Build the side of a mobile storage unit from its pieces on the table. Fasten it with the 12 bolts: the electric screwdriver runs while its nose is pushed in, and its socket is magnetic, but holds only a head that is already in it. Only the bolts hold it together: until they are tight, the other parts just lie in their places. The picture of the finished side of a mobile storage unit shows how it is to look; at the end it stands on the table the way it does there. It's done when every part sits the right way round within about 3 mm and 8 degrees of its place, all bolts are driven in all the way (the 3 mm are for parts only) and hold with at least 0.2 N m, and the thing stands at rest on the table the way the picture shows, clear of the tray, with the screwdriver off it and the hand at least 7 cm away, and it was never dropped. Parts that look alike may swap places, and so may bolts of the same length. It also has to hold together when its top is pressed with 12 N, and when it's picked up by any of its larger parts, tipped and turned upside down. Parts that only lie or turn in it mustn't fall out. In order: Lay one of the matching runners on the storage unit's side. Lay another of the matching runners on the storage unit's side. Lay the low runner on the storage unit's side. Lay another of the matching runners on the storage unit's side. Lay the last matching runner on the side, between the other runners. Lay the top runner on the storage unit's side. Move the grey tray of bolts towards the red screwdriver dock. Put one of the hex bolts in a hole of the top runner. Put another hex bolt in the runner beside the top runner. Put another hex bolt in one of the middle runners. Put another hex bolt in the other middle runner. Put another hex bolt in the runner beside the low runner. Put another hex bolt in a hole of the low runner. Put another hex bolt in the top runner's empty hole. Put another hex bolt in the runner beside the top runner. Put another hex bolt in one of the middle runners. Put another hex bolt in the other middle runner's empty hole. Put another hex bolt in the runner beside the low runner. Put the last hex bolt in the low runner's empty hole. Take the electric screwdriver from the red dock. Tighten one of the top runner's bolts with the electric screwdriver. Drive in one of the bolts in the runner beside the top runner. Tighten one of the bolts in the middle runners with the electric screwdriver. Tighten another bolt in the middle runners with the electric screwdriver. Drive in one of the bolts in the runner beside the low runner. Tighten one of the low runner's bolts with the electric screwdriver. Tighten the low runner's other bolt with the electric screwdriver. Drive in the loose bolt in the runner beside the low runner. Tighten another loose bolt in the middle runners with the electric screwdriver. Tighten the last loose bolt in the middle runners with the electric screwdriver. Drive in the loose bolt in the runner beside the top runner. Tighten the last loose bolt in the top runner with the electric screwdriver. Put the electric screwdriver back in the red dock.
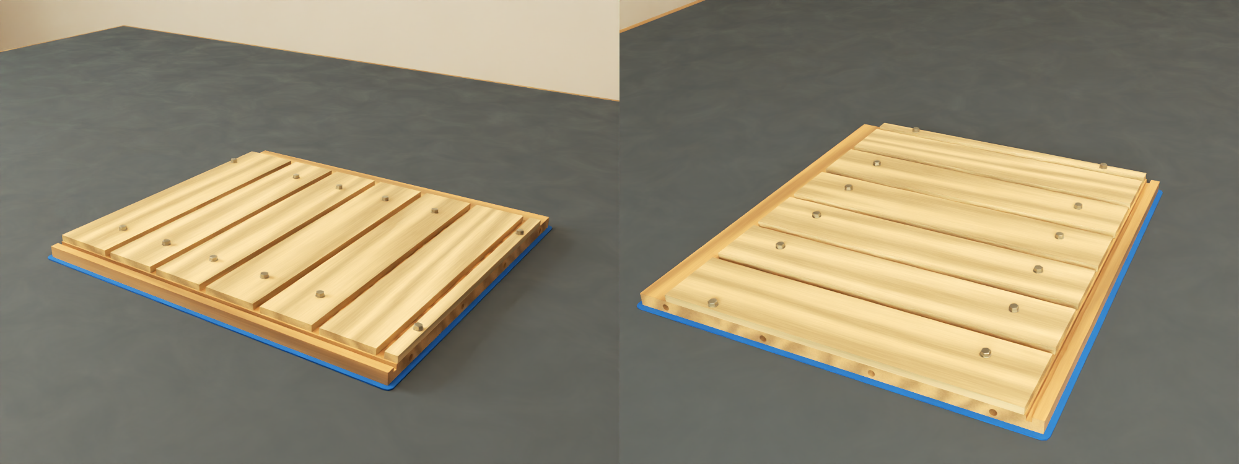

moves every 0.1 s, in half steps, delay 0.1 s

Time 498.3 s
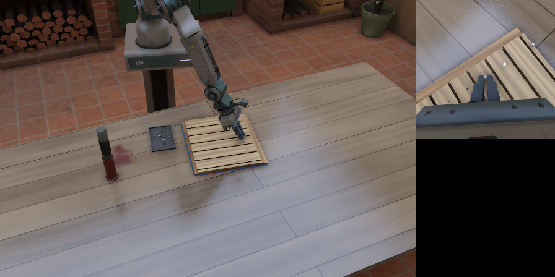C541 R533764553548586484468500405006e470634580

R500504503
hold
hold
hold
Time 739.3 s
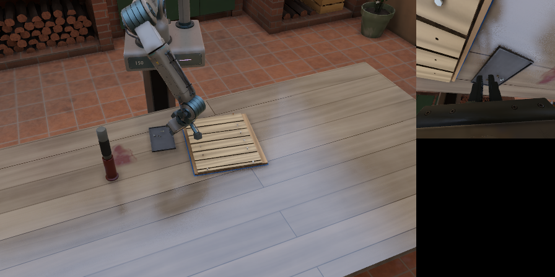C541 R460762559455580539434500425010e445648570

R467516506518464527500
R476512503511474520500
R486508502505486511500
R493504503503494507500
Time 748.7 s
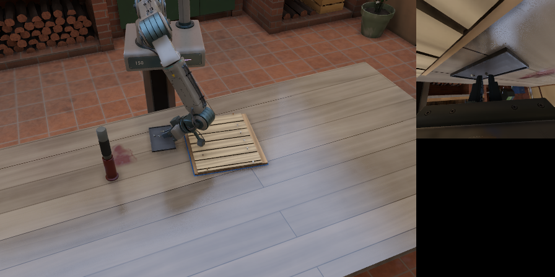C541 R453766561433565535453499412010e453655569

R485506507500510500500
R483506507500512500500
R483504507500512500500
R485504507498510499500
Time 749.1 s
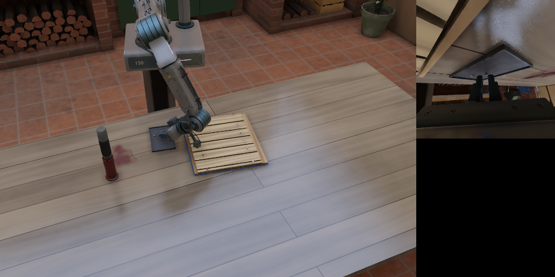C541 R450767562436565540446499416010e450656568

R489504505500508500500
R492504504
R495506504500502500500
R498506503e490506498
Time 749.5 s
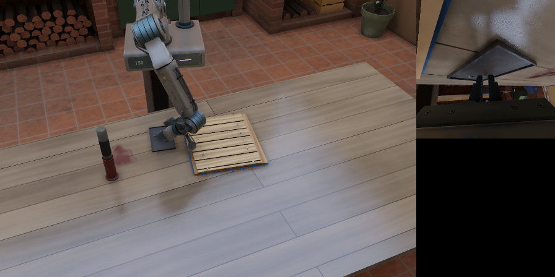C541 R448768563438565543442499418010e448656568

R498506503
R497506500
R497504500
R498504499
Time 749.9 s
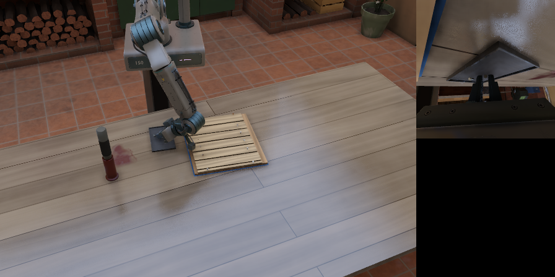C541 R447769564438565543442499418010e447657568

hold
R498504499500500500496
hold
R499506502500500497497
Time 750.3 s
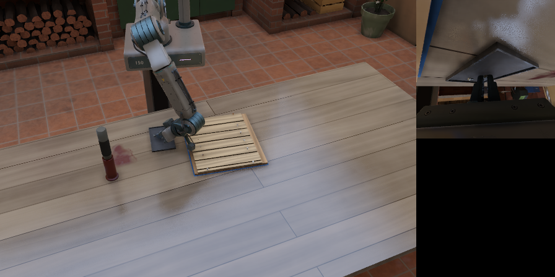C541 R447769563438565544442499418007e447657568

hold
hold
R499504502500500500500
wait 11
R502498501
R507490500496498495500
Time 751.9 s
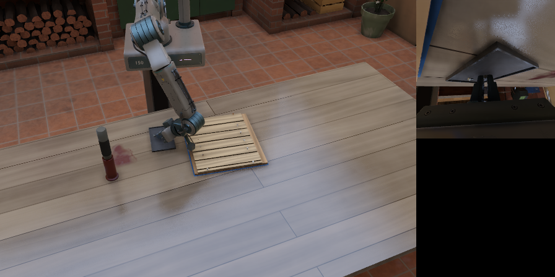C541 R447769564438565543442499418006e447657568

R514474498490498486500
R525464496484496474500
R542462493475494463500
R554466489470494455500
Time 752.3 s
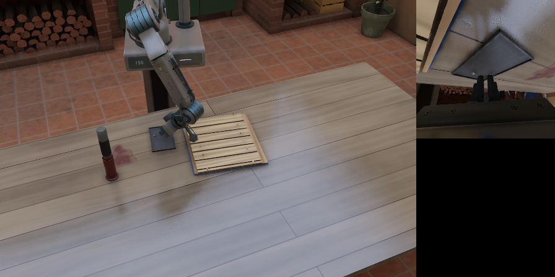C541 R453762562450580532445499417007e442643571

R557474488468494451500
R555484487469492449500
R558490487471492448500e452452527
R561498486471492448500
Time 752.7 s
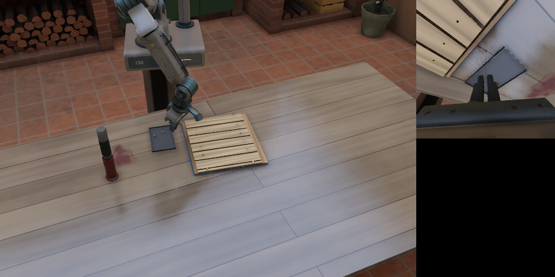C541 R465758560483598510450500414006e433628577

R561504486471492448500
R554506489476494454500
R539506493482496466500
R528508495488496475500e524492504
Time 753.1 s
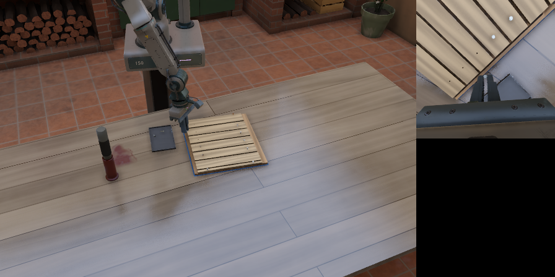C541 R476759557515598492454500411006e433623580

R523510502492496480500e455526488
R520508499492496480500e394556480
R521504490488496475500e375576484
R533508491485496470500
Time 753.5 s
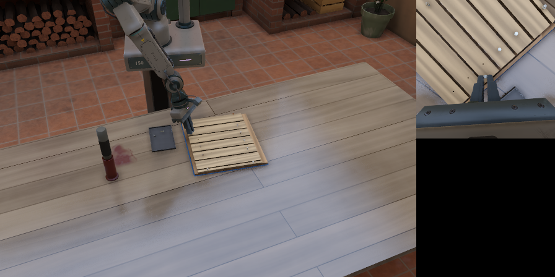C541 R482761557532594486457501410006e416632577

R536512491483496469500
R521512490489498478500
R508512496495500489500
R503508500497500498500
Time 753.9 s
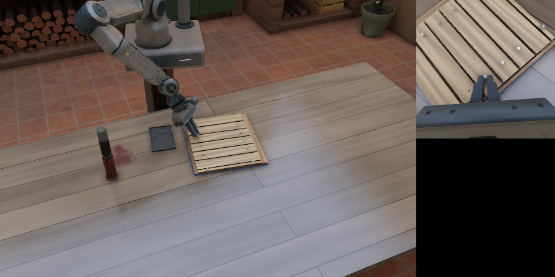C541 R487763556546586480458501409006e399650577

R498506499
hold
hold
hold
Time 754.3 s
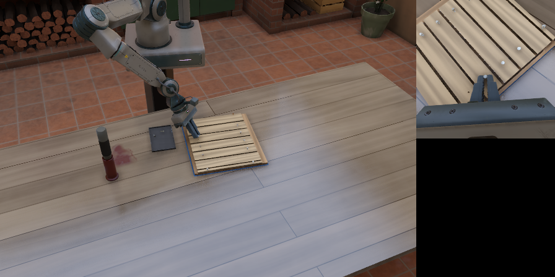C541 R487764556546586479458500409006e398652577

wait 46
R499502502
R496504502
R497504500
R500504500
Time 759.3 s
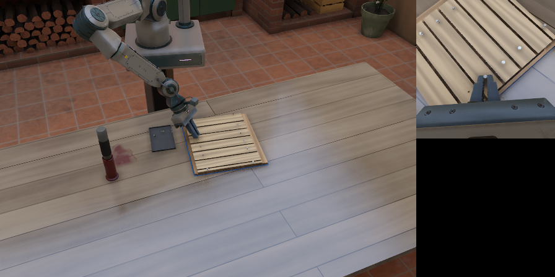C541 R486765556546586479458500409006e397652577

R502504501
R500504500
hold
R500502500
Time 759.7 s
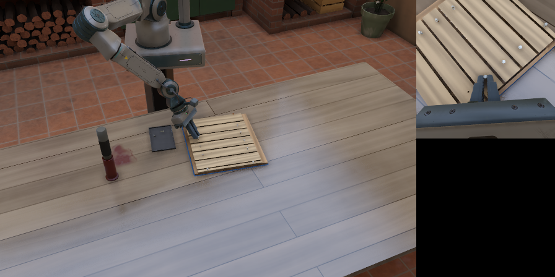C541 R486765556546586479458500409006e397653577

hold
R500502500
R499504502
hold
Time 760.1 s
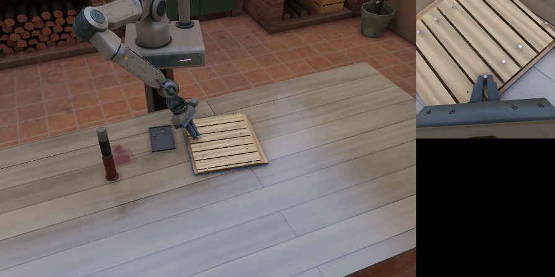C541 R486766556546586479458500409006e397654577

R499502502
R500504500
hold
R500506500
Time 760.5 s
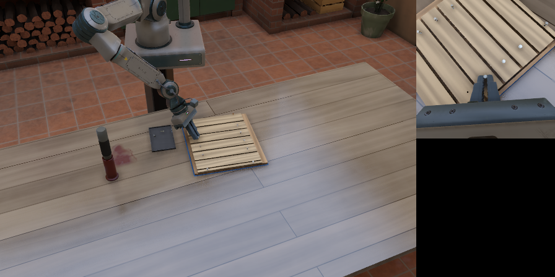C541 R486766556547586479458500409006e397655577

hold
hold
hold
hold
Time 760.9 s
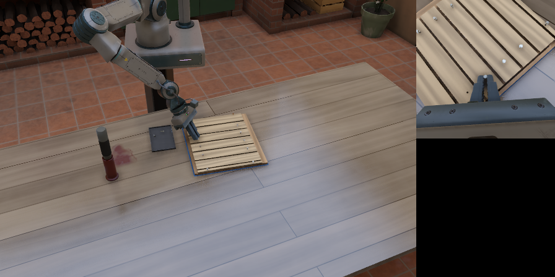C541 R486767556546586479458500409006e397655577

hold
hold
hold
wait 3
R497502500500500500504
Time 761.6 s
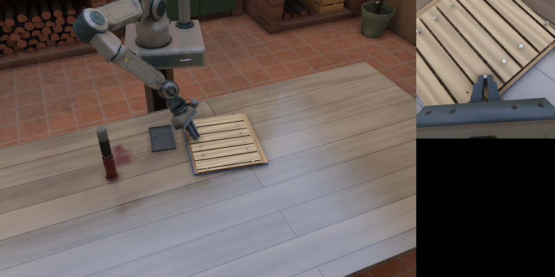C541 R486767556546586479458500409006e397655577

hold
hold
R500502500
hold
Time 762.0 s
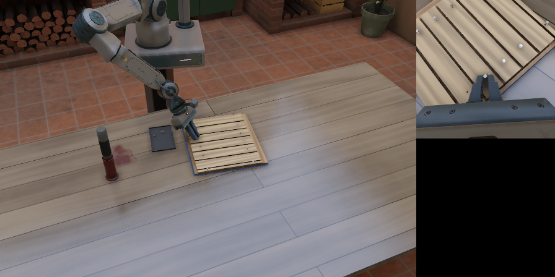C541 R486767556547586479458500409010e397655577

hold
hold
hold
hold
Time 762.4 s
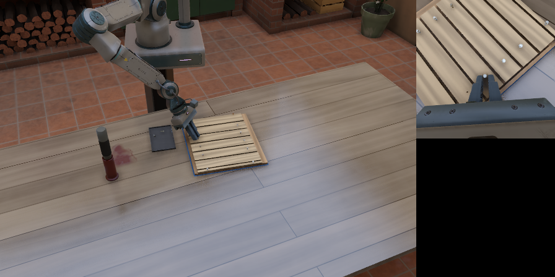C541 R486767556547586479458500409010e397655577

hold
hold
hold
hold
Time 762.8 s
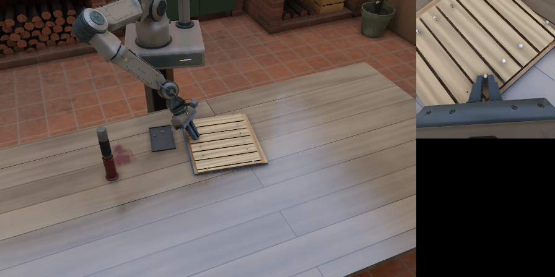C541 R486767556546586479458500409010e397655577

hold
hold
hold
hold
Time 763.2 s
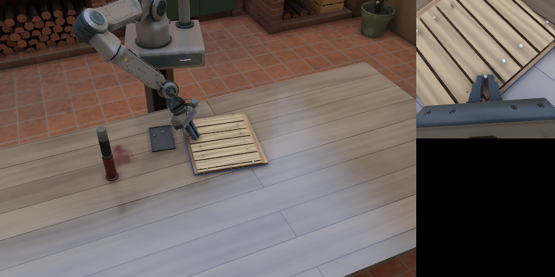C541 R486767556546586479458500409010e397655577

hold
hold
hold
hold
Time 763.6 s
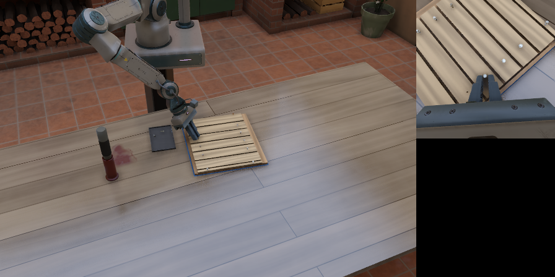C541 R486767556546586479458500409010e397655577

hold
hold
hold
hold
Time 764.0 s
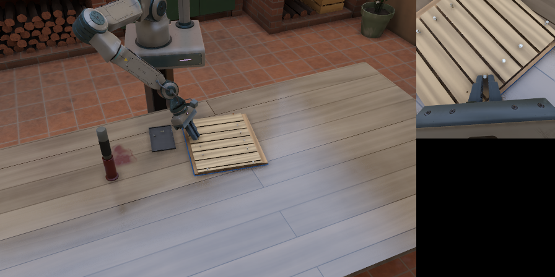C541 R486767556546586479458500409010e397655577

hold
hold
hold
hold
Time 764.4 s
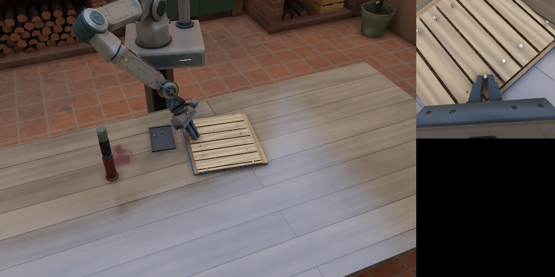C541 R486767556546586479458500409010e397655577

hold
hold
hold
hold
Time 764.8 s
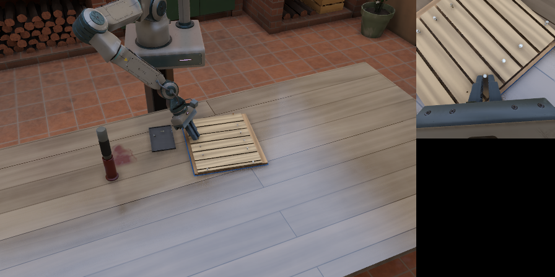C541 R486767556546586479458500409010e397655577

hold
hold
hold
R500498500
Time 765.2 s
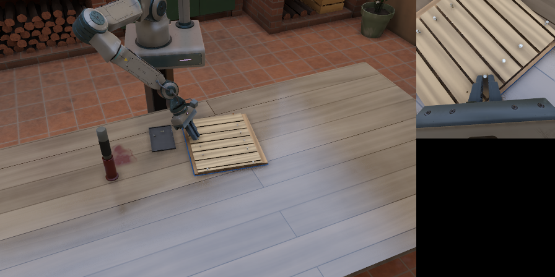C541 R486767556546586479458500409010e397655577

R500494500502500501500
R495486504504498508500
R487482508507496517500
R485484511510494521500
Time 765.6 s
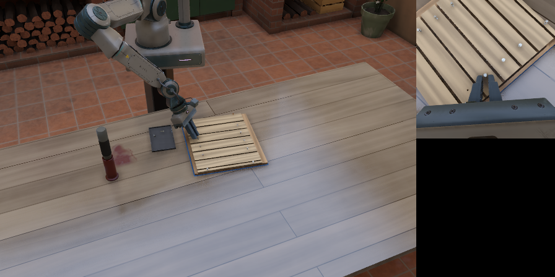C541 R485764557541589482460500409010e404646576

R484490513511494522500
R482490509510496524500
R483488507509496526500e622424517
R478488507510494531500e577456515
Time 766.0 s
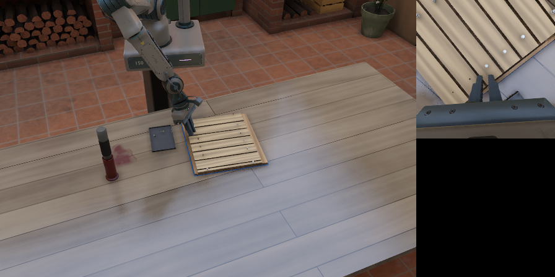C541 R481762559525596490463500407010e428627578

R466490513514492539500
R457492524520490548500
R456494525521490554500
R458498525519490557500
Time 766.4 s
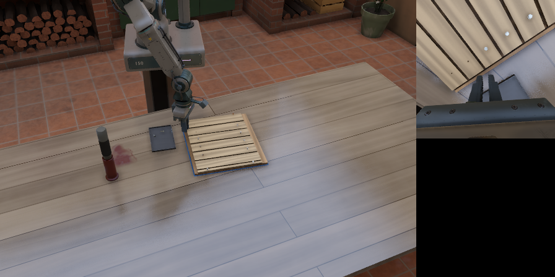C541 R473760563492600503469500405010e434627578

R457502524516490557500
R455506522516488557500
R454512521513488558500
R457520519512490557500
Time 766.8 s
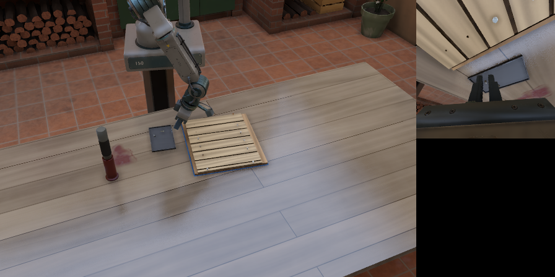C541 R463761567452587511478500403010e451634575

R461524517509490553500
R469522513507492542500
R480514508503496527500
R489508502500498514500
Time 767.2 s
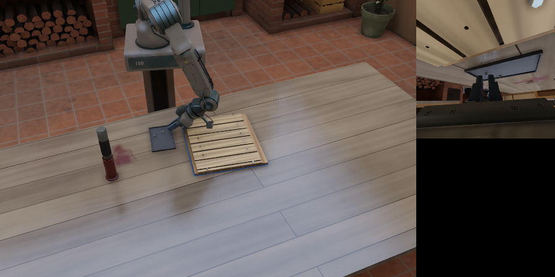C541 R457765570427567513483500402010e464647574

R496504499501498506500
hold
hold
hold
hold
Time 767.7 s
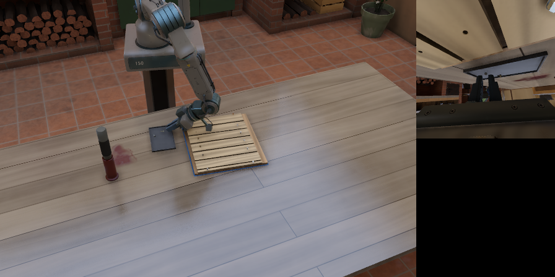C541 R456766570425565512484500401010e465648573

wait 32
R497502500
R492504501
R489504502
R486504502
R483504503
